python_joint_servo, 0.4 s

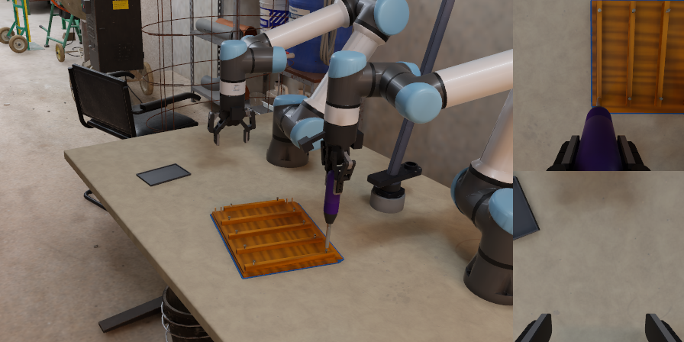R joints -15 -32 142 110 90 -91, 332 -354 910, 0 0 -100, -97 26 0, 83. L joints 26 -12 119 107 90 11, 349 133 984, 0 0 -100, -26 -97 0, 36. Camera 1157 989 1547, -51 -75 -43, -83 55 4
right.servo_j([-0.269, -0.553, 2.474, 1.924, 1.572, -1.580])
right.gripper.move(0.083)
left.servo_j([0.447, -0.215, 2.079, 1.864, 1.572, 0.188])
left.gripper.move(0.036)

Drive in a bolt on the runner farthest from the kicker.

left.servo_j([0.448, -0.213, 2.088, 1.876, 1.573, 0.188])
left.gripper.move(0.026)
